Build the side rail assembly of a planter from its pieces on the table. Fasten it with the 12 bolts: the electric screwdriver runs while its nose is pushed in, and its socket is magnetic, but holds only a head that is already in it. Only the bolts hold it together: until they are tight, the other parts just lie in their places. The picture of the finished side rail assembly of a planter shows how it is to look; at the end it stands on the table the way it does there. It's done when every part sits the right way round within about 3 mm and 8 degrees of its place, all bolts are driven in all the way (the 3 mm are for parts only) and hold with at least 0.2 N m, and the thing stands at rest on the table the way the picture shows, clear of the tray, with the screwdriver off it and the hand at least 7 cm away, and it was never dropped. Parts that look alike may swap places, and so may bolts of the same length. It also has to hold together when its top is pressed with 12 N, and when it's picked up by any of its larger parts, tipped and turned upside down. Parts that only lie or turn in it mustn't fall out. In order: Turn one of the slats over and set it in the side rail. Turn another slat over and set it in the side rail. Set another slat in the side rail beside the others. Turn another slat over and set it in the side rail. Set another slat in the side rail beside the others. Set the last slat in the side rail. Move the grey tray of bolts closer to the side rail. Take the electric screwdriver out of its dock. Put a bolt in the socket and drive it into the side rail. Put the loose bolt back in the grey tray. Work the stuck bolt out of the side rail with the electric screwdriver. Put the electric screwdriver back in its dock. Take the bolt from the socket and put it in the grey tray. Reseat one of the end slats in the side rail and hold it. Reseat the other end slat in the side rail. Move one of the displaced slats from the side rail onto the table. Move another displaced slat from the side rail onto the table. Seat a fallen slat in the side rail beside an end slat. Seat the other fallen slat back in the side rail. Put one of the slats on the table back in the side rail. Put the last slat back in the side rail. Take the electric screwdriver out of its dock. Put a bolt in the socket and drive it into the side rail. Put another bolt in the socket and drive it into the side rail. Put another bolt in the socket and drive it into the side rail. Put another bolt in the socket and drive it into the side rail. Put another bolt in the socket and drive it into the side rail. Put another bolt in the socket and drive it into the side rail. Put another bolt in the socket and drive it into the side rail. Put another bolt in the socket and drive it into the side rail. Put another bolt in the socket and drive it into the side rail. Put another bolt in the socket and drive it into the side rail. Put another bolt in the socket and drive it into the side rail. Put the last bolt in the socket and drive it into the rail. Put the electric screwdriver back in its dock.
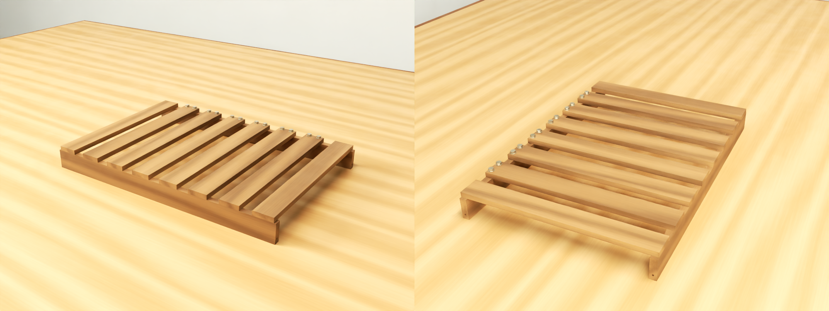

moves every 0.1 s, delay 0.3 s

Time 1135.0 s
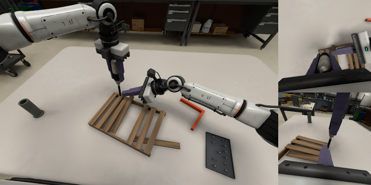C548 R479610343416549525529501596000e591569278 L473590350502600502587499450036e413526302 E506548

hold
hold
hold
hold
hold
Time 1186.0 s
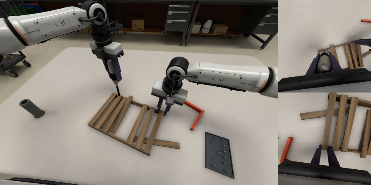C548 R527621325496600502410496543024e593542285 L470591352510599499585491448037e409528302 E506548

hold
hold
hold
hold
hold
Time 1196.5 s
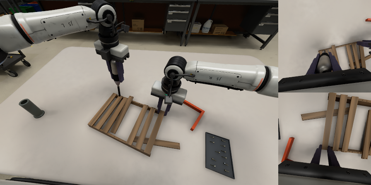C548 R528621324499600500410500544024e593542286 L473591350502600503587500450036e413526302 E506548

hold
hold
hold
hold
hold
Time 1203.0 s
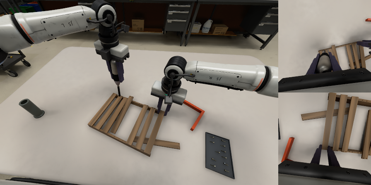C548 R528621324499600500410500544024e593542286 L473591350502600503587500450036e413526302 E506548

hold
hold
hold
hold
hold
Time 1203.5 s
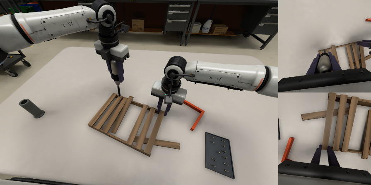C548 R528621324499600500410500544024e593542286 L473591350502600503587500450036e413526302 E506548

hold
hold
R502509497
R500507498 L500500498
R499505498 L499500498
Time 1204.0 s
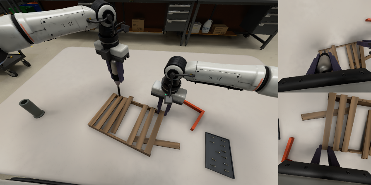C548 R528621324499600500410500544024e593542286 L473591350502600503587500450036e413526302 E506548

R499503498 L499500498499500500500
R499501498499501500515
R499501498499501500508
hold
hold
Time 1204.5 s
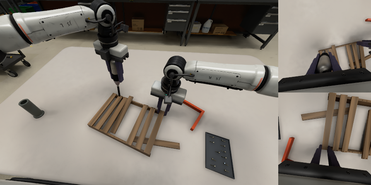C548 R528621324500600500410500544024e592542286 L473591350502600503586500450036e412526302 E506548

R500501499499500500500
L500500499
R501500500
R501496500
R500491500
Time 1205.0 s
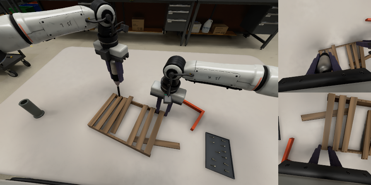C548 R527621324500600499410500544032e592542286 L473591350502600503586499450036e412526302 E506548

R499485500500501500500
R496482500501504502468
R493484502502509504500
R489489505502514506500
R485494509502521510500
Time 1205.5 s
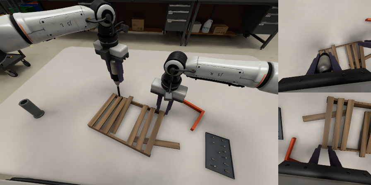C548 R527616324499600499411500546032e592540286 L473591350502600503586499450036e412526302 E506548

R482498510502525512500
R481500510502527514500
R479501510500528515500e507508495
R480500511499527515500
R480499511498527516500
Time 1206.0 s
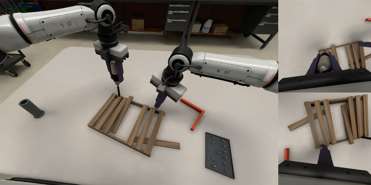C548 R521612327486599505430487570000e594540285 L473591350502600503586500450036e412526302 E506548

R479499510497527517500
R479499511495526517500
R480499510494525518500 L500500499500500500500
R481499510493524518500
R481499510492523518500
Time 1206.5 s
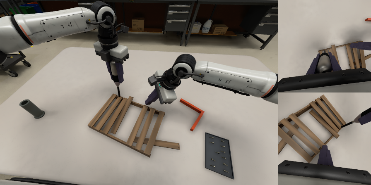C548 R509613333461590517486476596000e598547282 L473592350502600503586499450036e412527302 E506548

R482500509492521517500
R485502508493517515500
R489504506495512511500
R494507503497507506500
R497509501499503503500
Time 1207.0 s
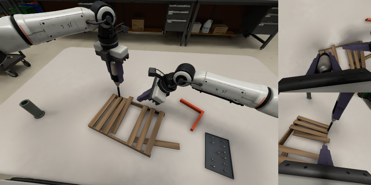C548 R499614338442578525533494594000e598556279 L473592349502600503586500450036e412527302 E506548

R498510501
R499511500500500500500
R500509500
R500508500
R501508499 L500500500
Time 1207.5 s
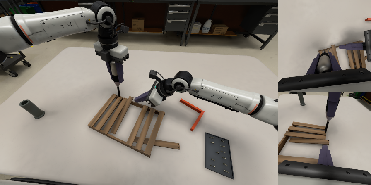C548 R496618339438573528542501591000e598562278 L473592349502600503586500450036e412527302 E506548

R501508499
R501509499
R501512499e500502501
R501514499
R501515499
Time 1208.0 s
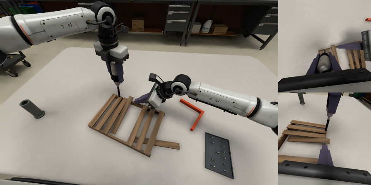C548 R496621339438573528542501591000e597564277 L473592350502600503586500450036e412527302 E506548

R501516499
R501517499
hold
hold
hold
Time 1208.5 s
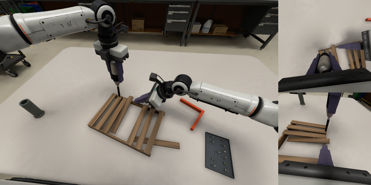C548 R496620340437572529542501591000e598563278 L473591350502600503586500450036e412526303 E506548

hold
hold
hold
hold
hold
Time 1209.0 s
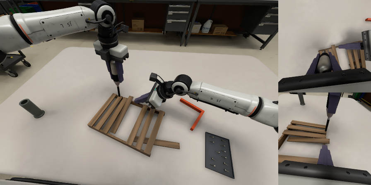C548 R496620340437572529542501591000e598563278 L473591350502600503586500450036e412526303 E506548

hold
hold
hold
hold
hold
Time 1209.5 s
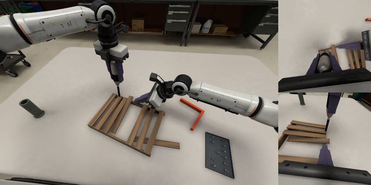C548 R496620340437572529542501591000e598563278 L473591350502600503586500450036e412526303 E506548

hold
hold
hold
hold
hold
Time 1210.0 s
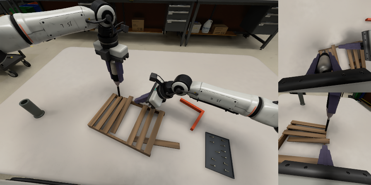C548 R496620340437572529542501591000e598563278 L473591350502600503586500450036e412526303 E506548

hold
hold
hold
hold
hold
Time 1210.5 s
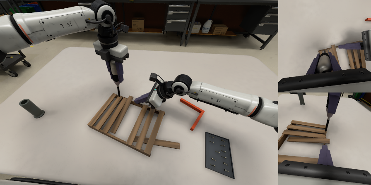C548 R496620340437572529542501591000e598563278 L473591350502600503586500450036e412526303 E506548

hold
hold
hold
hold
hold
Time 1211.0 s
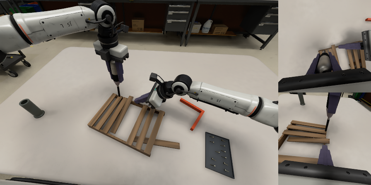C548 R496620340437572529542501591000e598563278 L473591350502600504586500450036e412526303 E506548

hold
hold
hold
hold
hold
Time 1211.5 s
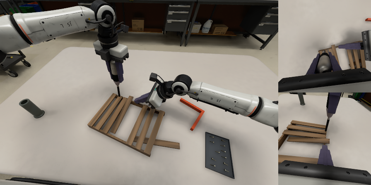C548 R496620340437572529542501591000e598563278 L473591350502600504586500450036e412526303 E506548

hold
hold
hold
hold
hold
